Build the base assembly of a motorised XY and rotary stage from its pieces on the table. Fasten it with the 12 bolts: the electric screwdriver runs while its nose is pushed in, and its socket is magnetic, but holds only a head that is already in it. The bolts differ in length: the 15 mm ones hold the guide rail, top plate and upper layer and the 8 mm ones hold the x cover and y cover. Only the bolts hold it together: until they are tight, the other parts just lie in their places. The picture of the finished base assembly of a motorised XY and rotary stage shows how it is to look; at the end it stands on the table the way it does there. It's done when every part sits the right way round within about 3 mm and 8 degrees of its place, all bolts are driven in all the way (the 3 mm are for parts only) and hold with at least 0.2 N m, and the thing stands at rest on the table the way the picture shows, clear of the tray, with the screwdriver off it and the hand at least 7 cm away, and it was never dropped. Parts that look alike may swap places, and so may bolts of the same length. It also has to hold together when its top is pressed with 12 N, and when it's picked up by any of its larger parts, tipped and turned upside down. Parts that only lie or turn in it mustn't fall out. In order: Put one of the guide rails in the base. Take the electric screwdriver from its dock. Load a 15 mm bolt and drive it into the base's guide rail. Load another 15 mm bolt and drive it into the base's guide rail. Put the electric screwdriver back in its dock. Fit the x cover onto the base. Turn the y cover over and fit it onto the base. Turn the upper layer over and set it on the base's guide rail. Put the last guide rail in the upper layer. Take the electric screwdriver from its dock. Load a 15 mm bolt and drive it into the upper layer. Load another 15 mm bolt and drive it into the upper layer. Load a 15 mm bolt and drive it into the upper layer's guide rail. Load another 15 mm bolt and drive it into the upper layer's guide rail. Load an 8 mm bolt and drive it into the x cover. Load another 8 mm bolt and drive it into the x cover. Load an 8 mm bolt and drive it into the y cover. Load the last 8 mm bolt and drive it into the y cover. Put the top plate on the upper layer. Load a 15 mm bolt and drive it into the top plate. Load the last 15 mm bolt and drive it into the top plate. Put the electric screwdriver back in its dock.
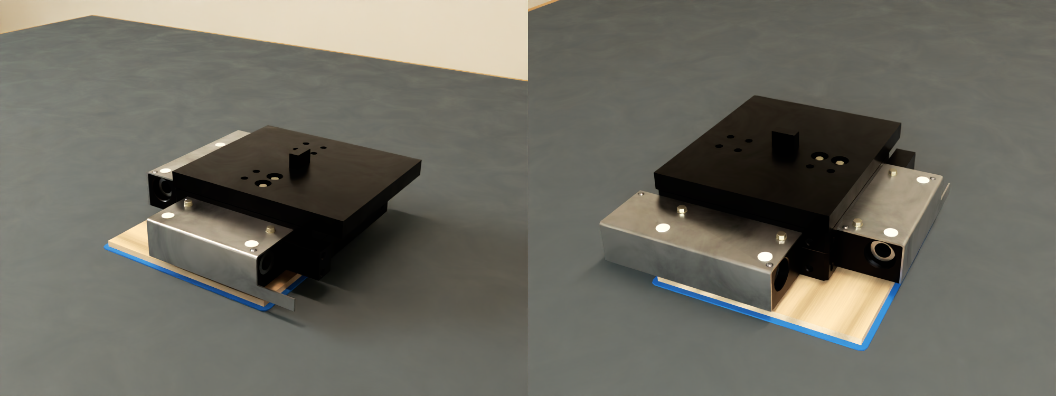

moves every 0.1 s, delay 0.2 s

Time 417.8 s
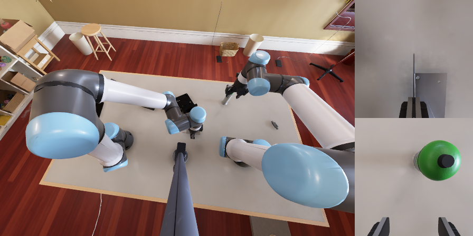C565 R592666363500600500599500488058 L525696310501600501507499600000

L501471500
L501482500
L500491501
hold
hold
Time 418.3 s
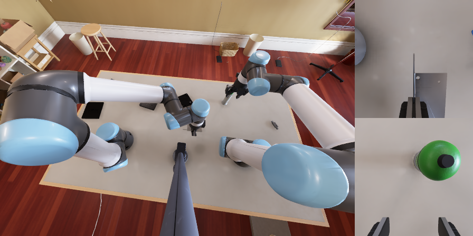C565 R592666363500600500599500488058 L525681310500600501507499600000

hold
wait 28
L500499502499500501500
L499497507497499502500
R499501500 L498495515494496505500
L497493522490493508500
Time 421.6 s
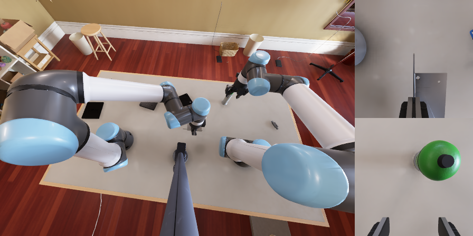C565 R592666363500600500599500488058 L525680311499600499507501600000

R500500500 L497491527487492510500
L496490531485491511500
R499499501501500500460 L496489533484489511500
R496498501503498500460 L497488533484489511500
R490496503507495500460 L498488533483488510500
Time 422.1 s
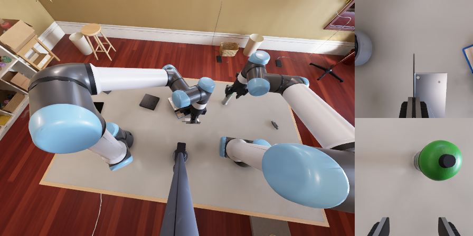C565 R591666363500600500599500488058 L523676324486596477492522597000

R481493505513491499478 L498489532483488510500
R474491506518488498500 L497489532483487509500
R470489507521486498500 L497489532483487509500
R467489507523485498500 L497489532483487508500
R465488507523484499500 L497489533482486508500
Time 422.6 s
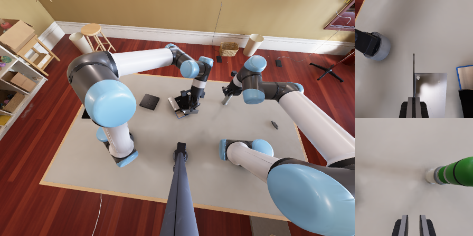C565 R582662365501598522600498503014 L522669342479581446465546582000

R466487507523485499500 L497489533482485507500
R467487508523485499500 L498489534482485507500
R466488508524485499500 L499489534483485506500
R465488508524485499500 L499490534482484506500
R466487508524485500500 L498490533482483506500
